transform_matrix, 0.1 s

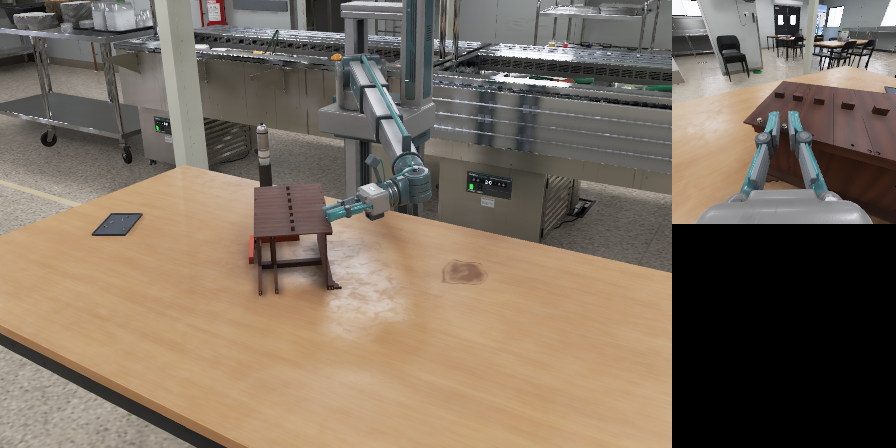R 989 481 172, 85 -52 -12, -52 -86 3, 11. Base. Camera 2161 1266 763, -76 -50 -40, -54 84 -3
matrix: 0.114 -0.517 0.848 0.989 -0.038 -0.856 -0.516 0.481 0.993 0.026 -0.117 0.172; gripper: 0.011
base: 0.000 0.000 0.000

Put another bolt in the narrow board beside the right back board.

matrix: 0.117 -0.517 0.848 0.989 -0.035 -0.856 -0.516 0.481 0.993 0.031 -0.118 0.171; gripper: 0.021
